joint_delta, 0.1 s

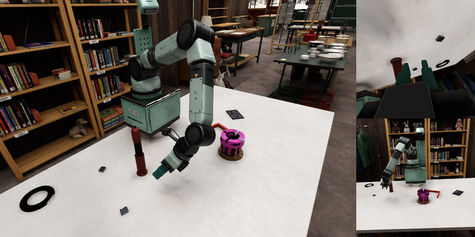R joints 5 60 -26 97 -12 51 -26, 340 -310 112, -54 -33 -77, 27 -94 22, 26. Camera 724 -660 628, -55 67 -50, 78 63 -3

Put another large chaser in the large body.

R551463508528532442497514
